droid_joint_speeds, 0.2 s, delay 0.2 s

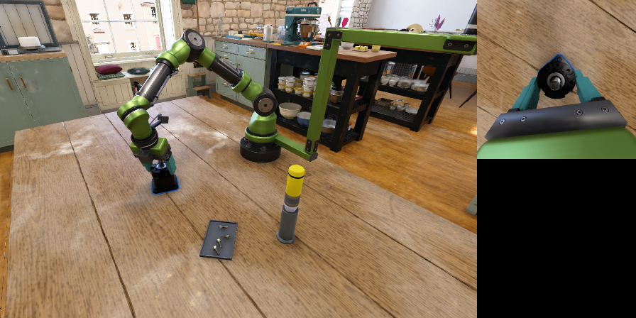R joints 34 50 55 93 -78 99 -37, 407 -26 70, -26 -22 -94, -66 75 1, 68. Camera 601 621 494, -53 -67 -52, -79 61 1

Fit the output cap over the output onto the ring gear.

[-0.01, 0.04, -0.03, -0.01, -0.01, -0.03, 0.02, 0.38]
